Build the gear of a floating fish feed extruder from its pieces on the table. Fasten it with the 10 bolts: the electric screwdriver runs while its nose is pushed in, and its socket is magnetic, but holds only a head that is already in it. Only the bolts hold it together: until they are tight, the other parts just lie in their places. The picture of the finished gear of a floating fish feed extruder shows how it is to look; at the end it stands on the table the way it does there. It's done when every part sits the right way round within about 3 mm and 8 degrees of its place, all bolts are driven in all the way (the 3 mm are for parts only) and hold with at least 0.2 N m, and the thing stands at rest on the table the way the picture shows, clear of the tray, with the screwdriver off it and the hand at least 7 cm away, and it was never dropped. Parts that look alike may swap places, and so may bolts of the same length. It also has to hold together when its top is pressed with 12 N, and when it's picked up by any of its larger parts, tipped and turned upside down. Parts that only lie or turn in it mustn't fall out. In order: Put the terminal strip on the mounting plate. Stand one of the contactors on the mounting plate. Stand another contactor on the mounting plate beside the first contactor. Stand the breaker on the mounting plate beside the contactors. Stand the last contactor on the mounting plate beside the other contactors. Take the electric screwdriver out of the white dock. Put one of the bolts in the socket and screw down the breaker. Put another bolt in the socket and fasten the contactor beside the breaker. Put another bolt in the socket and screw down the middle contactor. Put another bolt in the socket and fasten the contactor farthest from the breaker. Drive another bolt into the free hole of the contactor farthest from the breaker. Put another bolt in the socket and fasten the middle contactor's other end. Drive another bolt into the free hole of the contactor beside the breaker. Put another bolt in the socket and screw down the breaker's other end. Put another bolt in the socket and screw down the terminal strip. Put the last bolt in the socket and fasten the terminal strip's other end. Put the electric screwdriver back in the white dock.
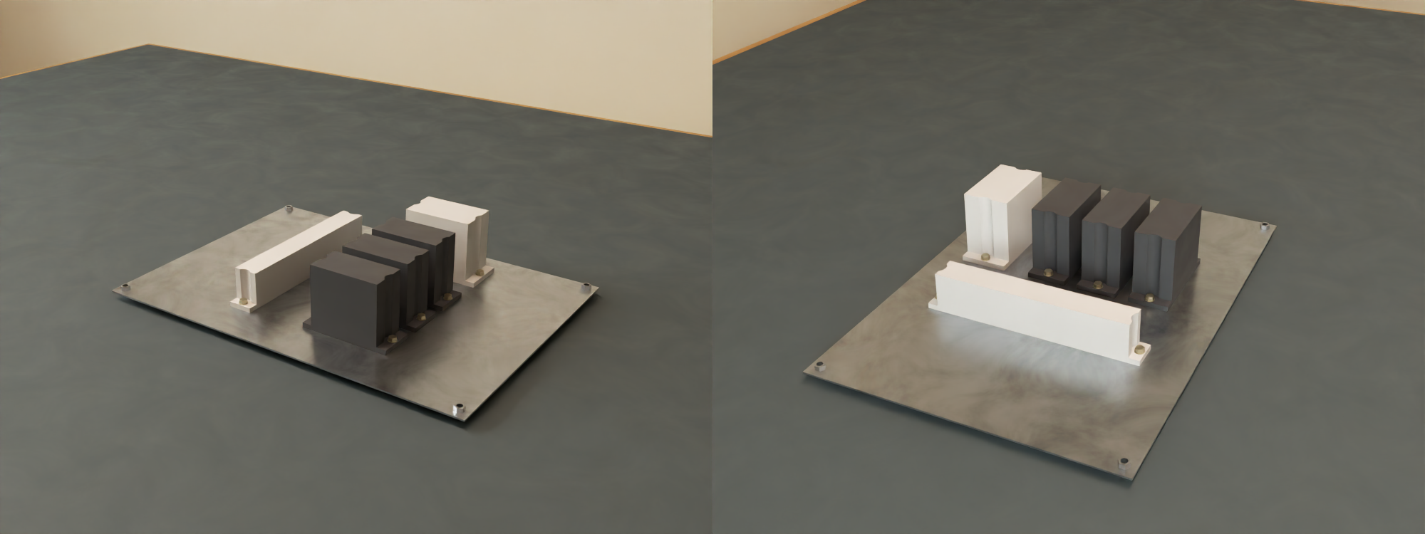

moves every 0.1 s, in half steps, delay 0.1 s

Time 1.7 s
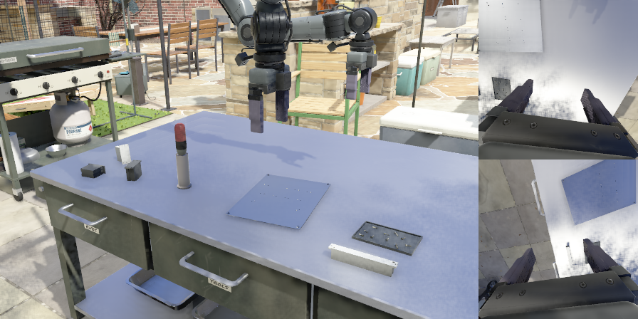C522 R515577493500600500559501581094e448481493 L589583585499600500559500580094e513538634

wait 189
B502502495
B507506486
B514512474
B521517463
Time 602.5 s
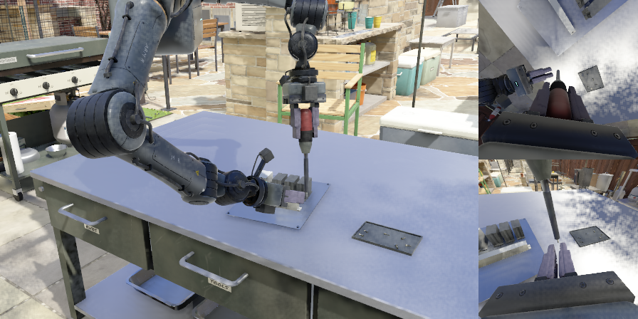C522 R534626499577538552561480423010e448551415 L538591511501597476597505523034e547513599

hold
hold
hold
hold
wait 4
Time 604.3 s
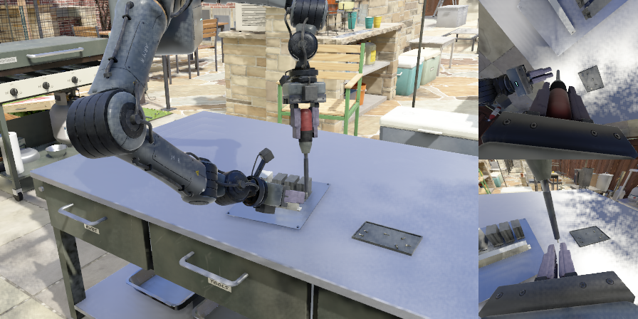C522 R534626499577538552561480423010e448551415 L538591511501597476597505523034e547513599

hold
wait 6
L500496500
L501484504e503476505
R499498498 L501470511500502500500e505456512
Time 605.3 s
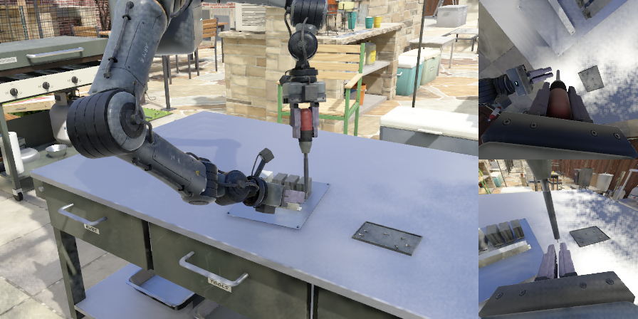C522 R534626499577538551561480423010e448551415 L538590511501597476597505523034e547511600

R489494493 L504470524500508500500
R481490487503502505500 L508478539500514500500
R488492484514510518500 L513490561502520499500
R503498488527518530500 L518504579507526496500e498482562
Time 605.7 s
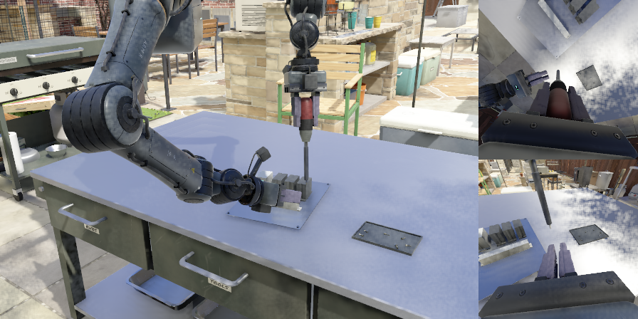C522 R531624496576540551559488421010e447547413 L540585520499597477599504513034e548505608

R520504495534524536500 L523516587507530496500
R528508497535526540500 L525522587507532496500
R529510499534528542500 L522522589507532498500
R529510499533530540500 L522518589507530498500
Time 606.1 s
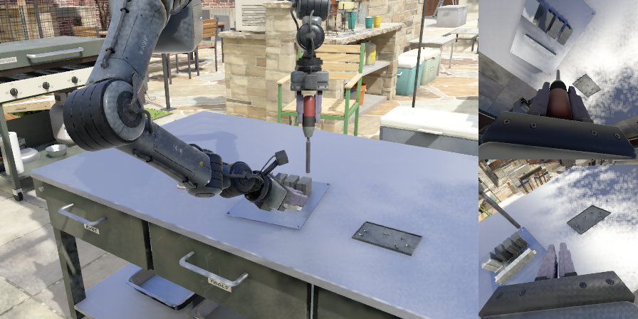C522 R536626495572550548540525412010e449548413 L544590540497598483599501489034e546504623

R529510501533530540500 L524520591507530498500e484488562
R529510499533532540500e514516504 L524520589507530498500
R532510498532534537500 L523520587505530497500e481492557
R531510502531536539500 L518522581504528499500
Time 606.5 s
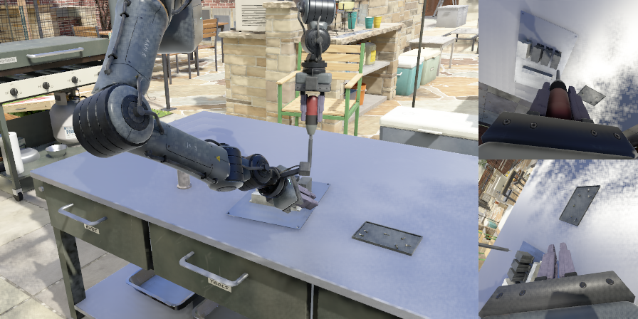C522 R543628495568559544507555417010e451551415 L549595560495599488594500466034e542502637

R531510502529538539500 L514534557502520501500
R531510500530538537500 L508550533499512502500
R530508497528538536500 L501554511498506501500e494540509
R530506497526540536500 L499550498
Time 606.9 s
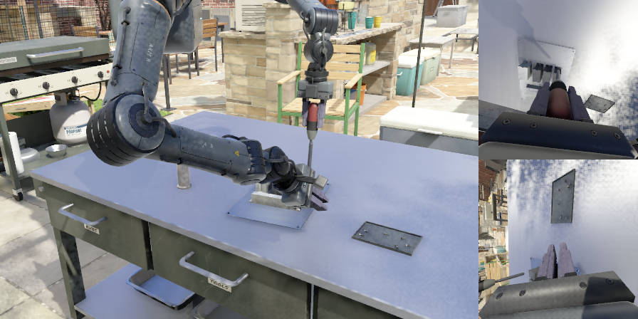C522 R550630495561568539466568435010e455556418 L551605568493599489590501456034e539507642

R529506499526544534500 L500540494498500499500
R529508501526544534500 L502526494
R528510503524544533500 L498514499
R529510501522546533500
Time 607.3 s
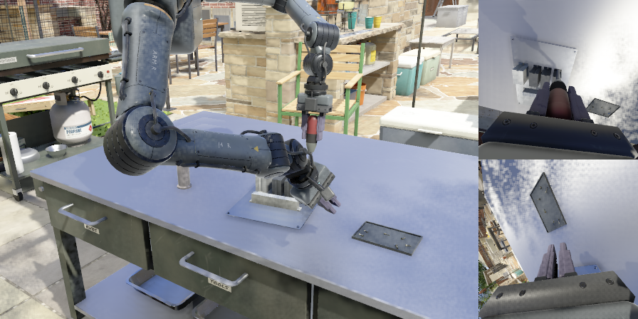C522 R556632495555576534431564466010e459563424 L551612567493599488590501456034e539512641

R529508501523546531500
R529508499523548531500
R530506497521548530500
R529506499519550530500
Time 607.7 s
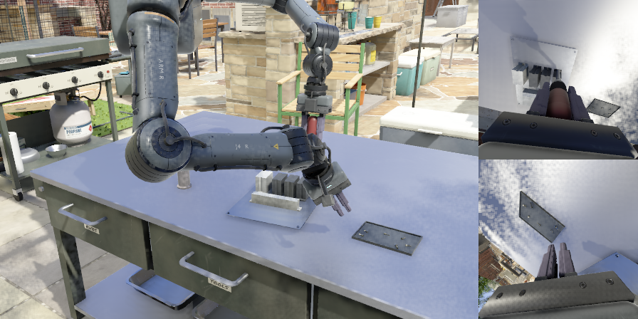C522 R563634495548583529413548505010e465570433 L551612568493599488590501456034e539512641

R529508499518552527500
R527510499516550527500
R527510499514552526500
R529510499514554526500
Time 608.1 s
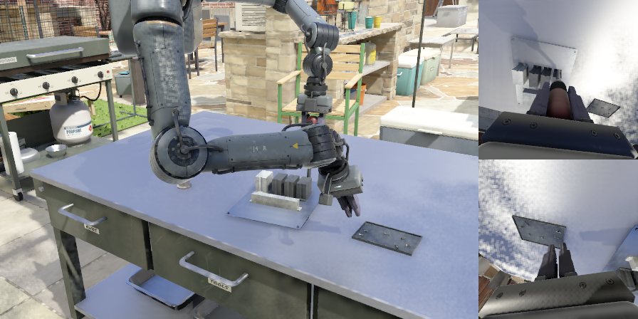C522 R569636495540589522415527546010e472576445 L551612567493599488590501456034e539512641

R527508499512554524500
R527506499510554523500
R527506499510554523500
R527506499509556521500
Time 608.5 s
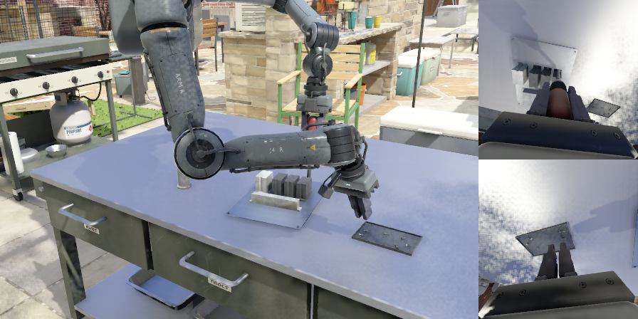C522 R575637495530594516439507579010e480580459 L551612568493599488590501456034e539512641

R527508499507556520500
R527510499505556520500
R529508499504558518500
R529506499502558517500
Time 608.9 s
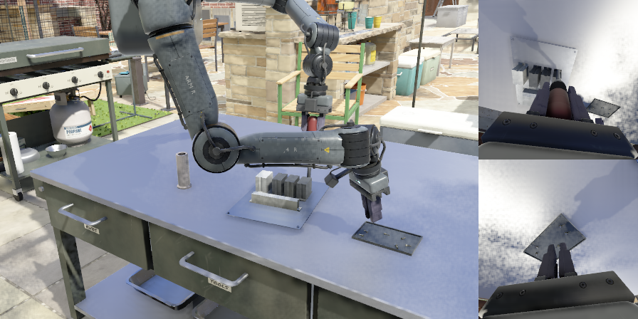C522 R581639494521597509478496598010e488580471 L551612568493599488590501456034e539512641

R527506499502558517500
R527504499500558515500
R527504499498558514500
R527506499497558512500
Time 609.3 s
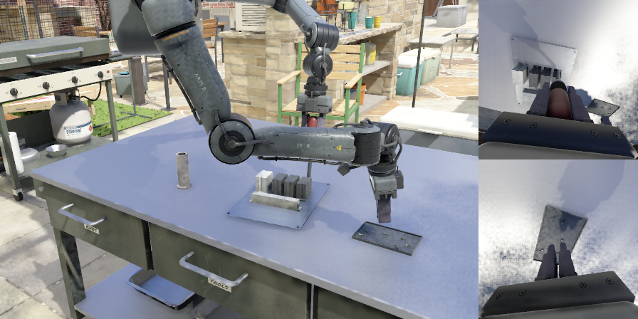C522 R587641494511599502524495597010e496578478 L551612568493599488590501456034e539512641

R525514500496552509500
R519520499496544509500
R513524499498528506500
R506526500499512502500
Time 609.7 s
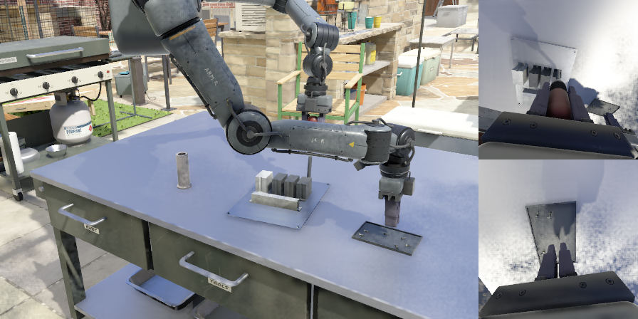C522 R592645494504600497554500584010e503574480 L551612568493599488590501456034e539512641

R502518499
R500506500
hold
hold
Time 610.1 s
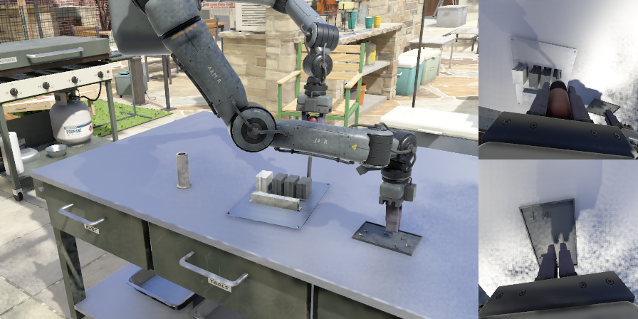C522 R592647494504600497556501583010e504573480 L551612568493599488590501456034e539512641

hold
hold
hold
hold
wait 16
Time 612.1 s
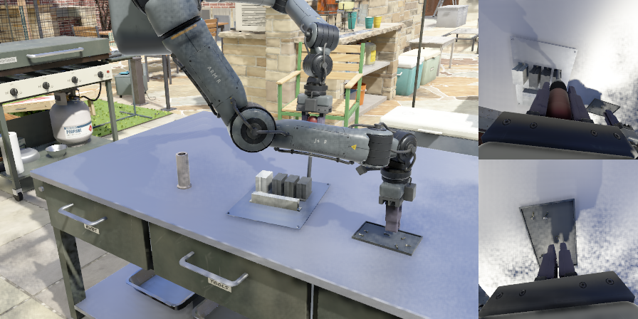C522 R592647494504600497555500583010e504573479 L551612568493599488590501456034e539512641

hold
hold
hold
hold
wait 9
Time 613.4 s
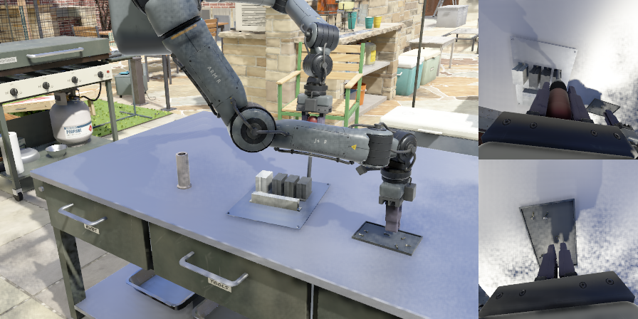C522 R592647494504600497555500583010e504573479 L551612568493599488590501456034e539512641

hold
hold
hold
hold
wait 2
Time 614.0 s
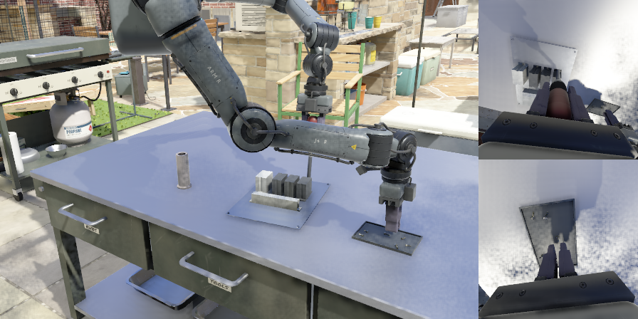C522 R592647494504600497555500583010e504573479 L551612568493599488590501456034e539512641

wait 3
L499502496
L496506493
L496506493
L497504495
L499504498
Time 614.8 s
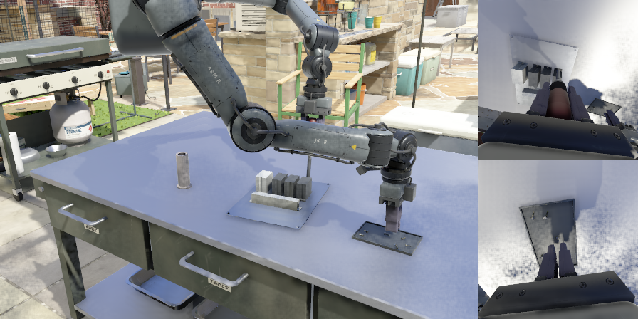C522 R592647494504600497555501583010e504573479 L550613566493599488590501456034e540513639

L500504500
L500502500
L499502502
L501500502
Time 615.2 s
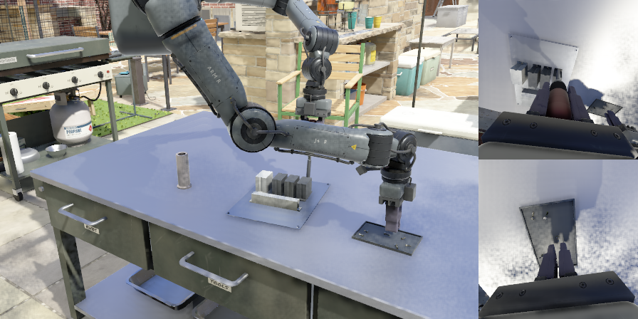C522 R592647494504600497555500583010e504573479 L550614566493599488590501456034e540514639

L503500505
L503498505
hold
L499498498504500499500
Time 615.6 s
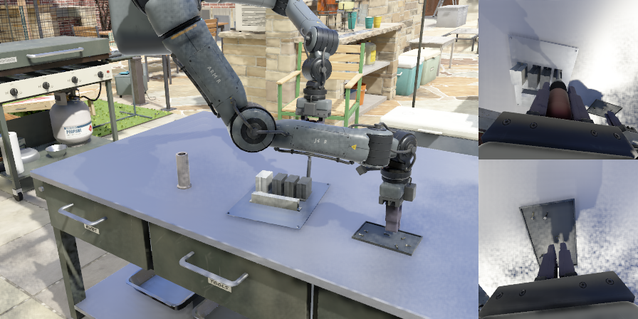C522 R592647494504600497555500583010e504573479 L550614567493599488590501456034e539514640

L495498488507500496500
L494498484510500494500
L494500482510500494500
L497502489
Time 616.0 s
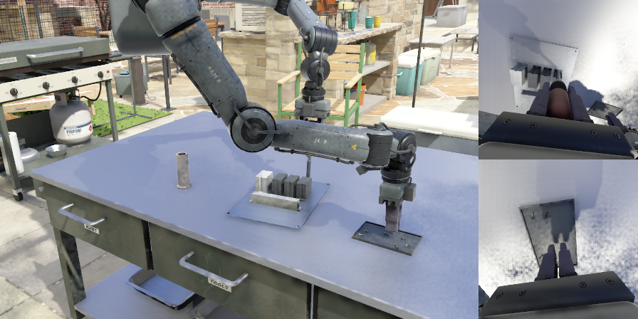C522 R592647494504600497555501583010e504573479 L549614565496600494590501456034e542513633

hold
hold
hold
hold
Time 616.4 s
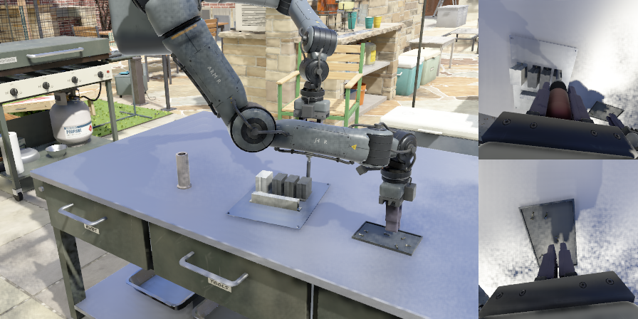C522 R592647494504600497555500583010e504573479 L549614564497600496590501456034e542514633

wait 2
L499502498
L499498498
L501496502498500501500
L504494509495500503500
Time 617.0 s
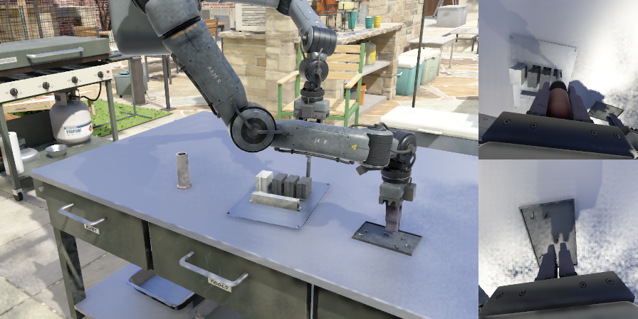C522 R592647494504600497555501583010e504574479 L549614563497600495590501456034e542514633

L509492515491500504500
L509490515491500504500
L505492512493500504500
L504496507495500503500
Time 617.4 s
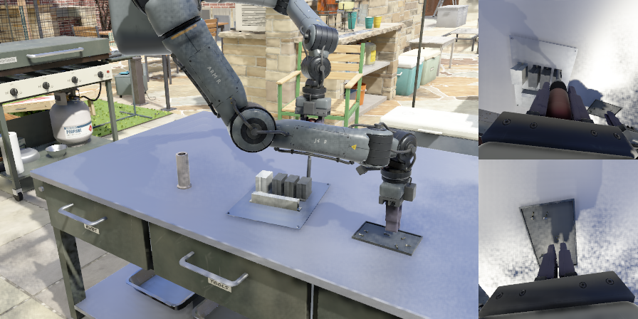C522 R592647494504600497555500583010e504573479 L550613566494599489590501456034e540513640

hold
hold
L500498500
hold
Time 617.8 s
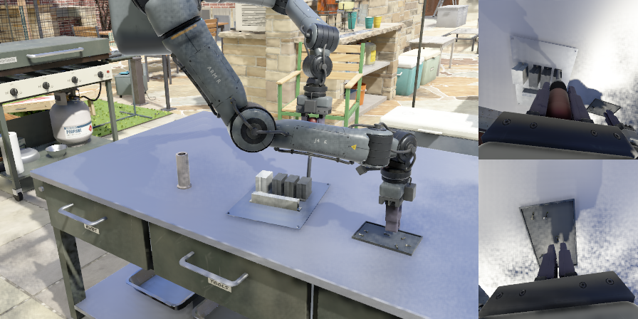C522 R592647494504600497555500583010e504573479 L551612567493599488590501456034e539513640

hold
hold
hold
hold
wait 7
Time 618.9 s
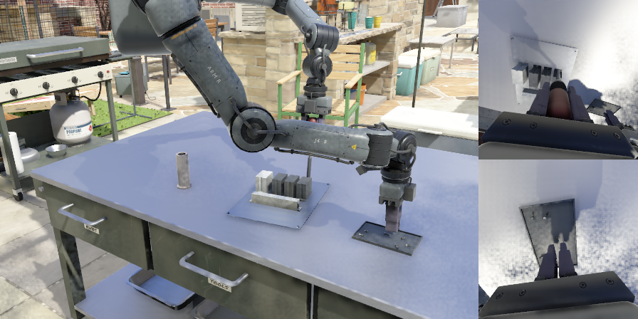C522 R592647494504600497555500583010e504573479 L551612567493599488590501456034e539513640

hold
hold
hold
hold
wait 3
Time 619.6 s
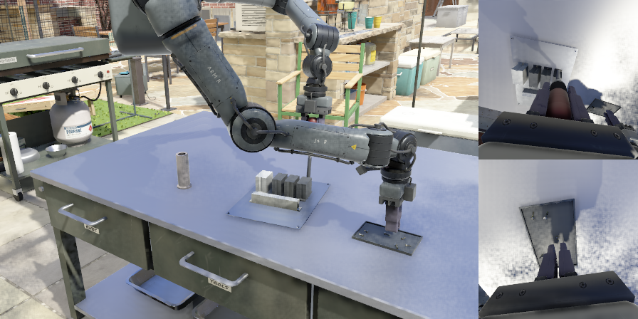C522 R592647494504600497555500583010e504573479 L551612567493599488590501456034e539513640

hold
hold
hold
hold
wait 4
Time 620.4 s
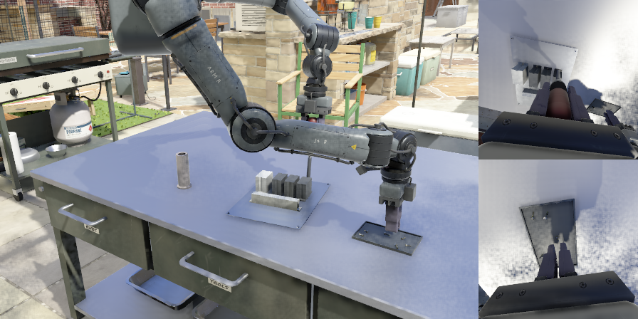C522 R592647494504600497555500583010e504573479 L551612567493599488590501456034e539513640

hold
hold
hold
hold
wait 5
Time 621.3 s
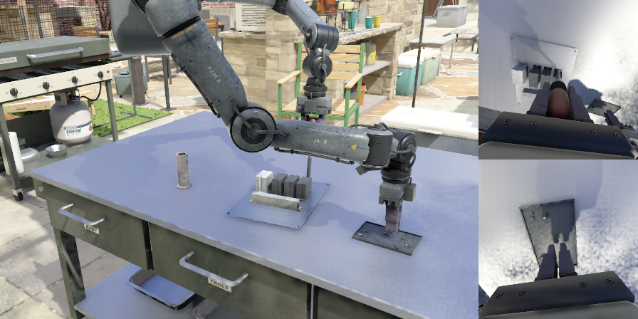C522 R592647494504600497555500583010e504573479 L551612567493599488590501456034e539513640

hold
hold
hold
hold
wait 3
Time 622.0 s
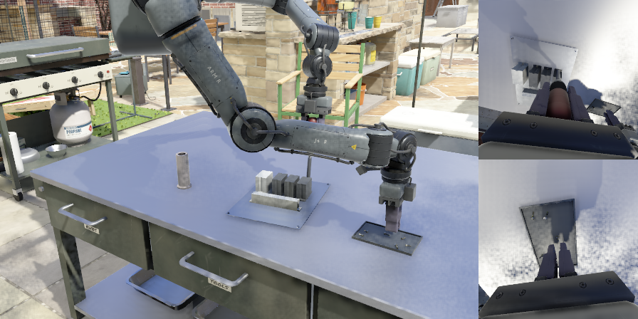C522 R592647494504600497555500583010e504573479 L551612567493599488590501456034e539513640

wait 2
L498500499
L496502499
L497504497
L499504496
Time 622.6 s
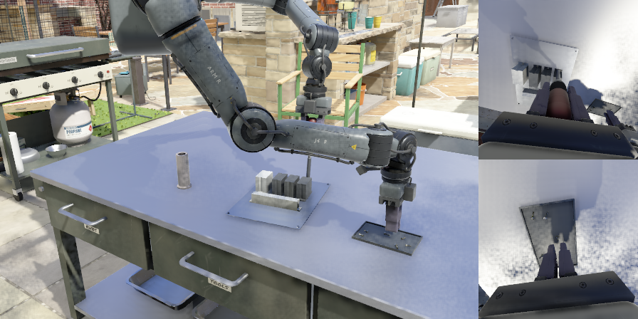C522 R592647494504600497555500583010e504573479 L550613567493599488590501456034e539514640

L501502496
L501502498
L500502500
L499502502
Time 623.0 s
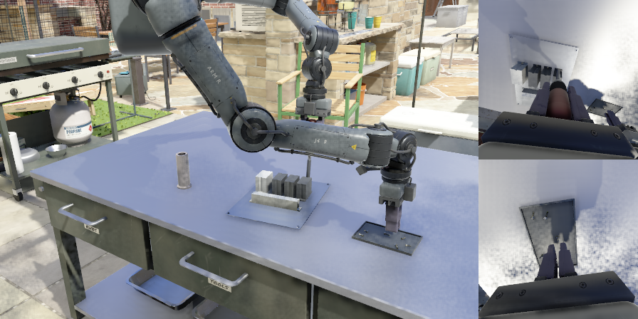C522 R592647494504600497555500583010e504573479 L550614566493599488590501456034e539514639

L501500504
L500500506
L501498504
hold
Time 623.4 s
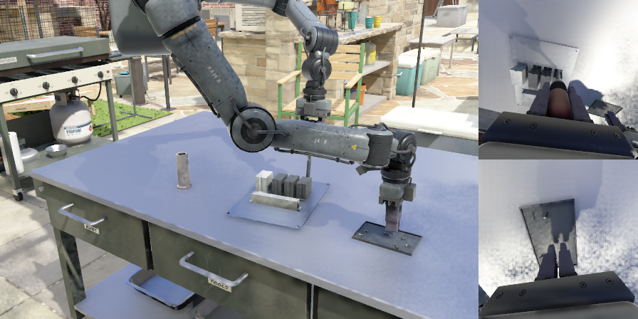C522 R592647494504600497555500583010e504573479 L550614567493599488590501456034e539514640

L501498496
L499498496
L497498495
L500500500
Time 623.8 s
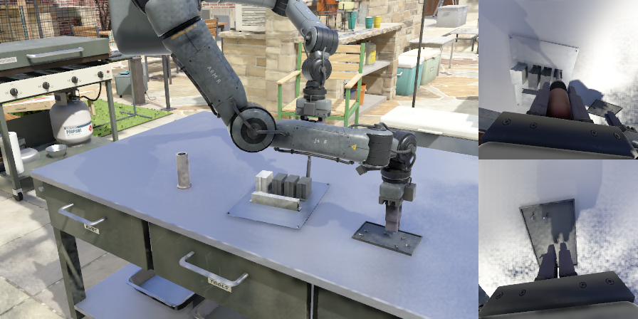C522 R592647494504600497555501583010e504573479 L550614566493599488590501456034e539514640

hold
L503500505
hold
L499500498505500497500
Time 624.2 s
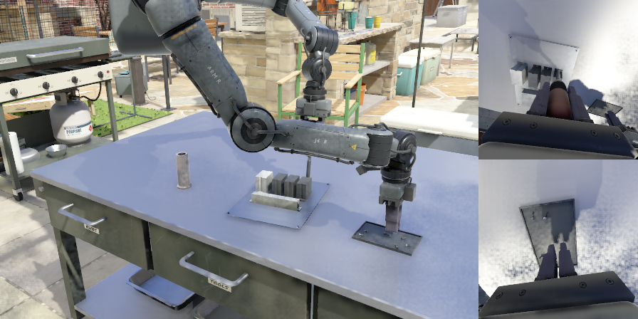C522 R592647494504600497555500583010e504573479 L550614567493599487590501456034e539514640

L495500488509500496500e514492471
L493500486510500494500
L493502486510500494500
L494502490
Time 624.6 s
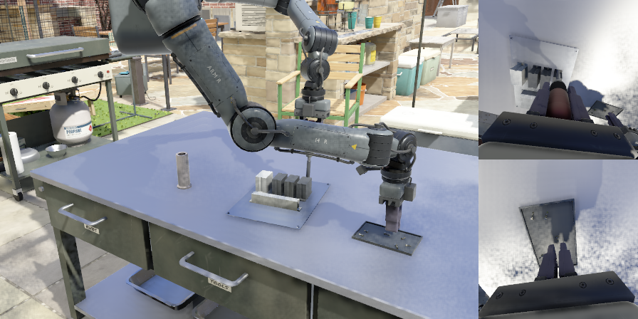C522 R592647494504600497556501583010e504573479 L549614565497600494590500456034e542513633

hold
hold
hold
hold
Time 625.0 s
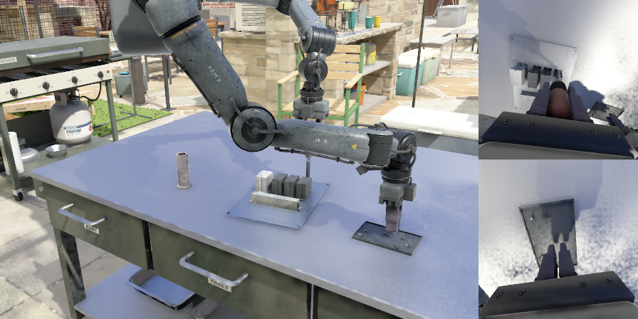C522 R592647494504600497555500583010e504573479 L549614564497600496590500456034e542513633

hold
hold
L501502498
L501498498
L502496501498500501500
